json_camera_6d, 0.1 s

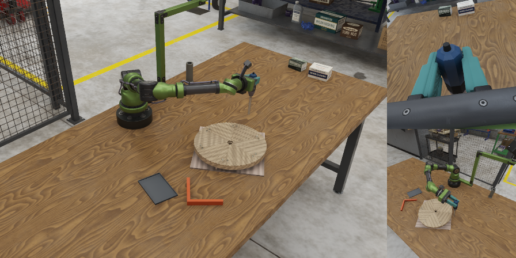R 256 -215 1758, 53 -24 81, 83 33 -45, 31. Camera 1079, 2 -82 -57
{"arm": {"position": [0.256, -0.215, 1.758], "rotation": [0.162, -0.912, -0.376, 0.832, 0.331, -0.446], "gripper": 0.031}}

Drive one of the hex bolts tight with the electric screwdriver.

{"arm": {"position": [0.269, -0.184, 1.741], "rotation": [0.181, -0.904, -0.388, 0.774, 0.374, -0.510], "gripper": 0.000}}
